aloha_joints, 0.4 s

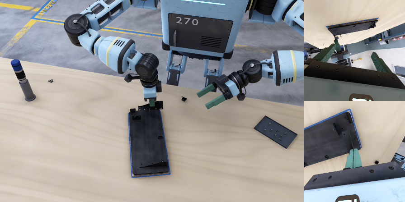R joints 92 41 -94 118 -106 79 -25, 381 -137 84, -6 8 -99, -97 -23 4, 0. L joints 96 56 -114 135 -14 -28 54, 389 71 163, 49 -76 -43, 85 31 42, 110. Torso joints 452. Base. Camera 1185 43 959, -67 -15 -72, -23 97 1
[1.676, 0.982, -1.995, 2.365, -0.248, -0.489, 0.945, 1.00, 1.610, 0.710, -1.635, 2.052, -1.846, 1.373, -0.439, 0.00, 0.452, 0.000, 0.000, 0.000]

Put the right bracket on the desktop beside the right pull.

[1.675, 0.982, -1.995, 2.365, -0.248, -0.489, 0.946, 1.00, 1.624, 0.691, -1.680, 2.060, -1.890, 1.430, -0.495, 0.00, 0.452, 0.000, 0.000, 0.000]
